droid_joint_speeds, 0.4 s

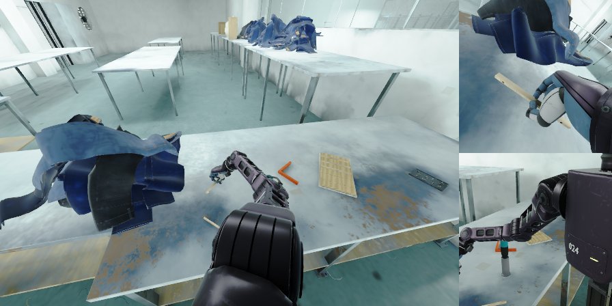R joints -11 49 33 57 82 -60 -44, 326 -572 69, 4 22 -97, 99 -17 1, 1, tips 16 29 90, 16 47 92, 5 38 53, -9 36 47, -18 35 43. Torso joints 737. Base. Head -70 39. Camera 78 -85 710, 26 -73 -63, -94 -33 0

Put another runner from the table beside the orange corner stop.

[0.00, 0.00, -0.01, -0.01, 0.01, 0.01, 0.00, 1.00, -0.002, 0.000, -0.002, 0.000, 0.000, 0.000, 0.000, 0.000, 0.000, 0.000, 0.000, 0.000, 0.000, 0.000, 0.000, 0.006, 0.000, 0.000, 0.000, 0.00, 0.00]
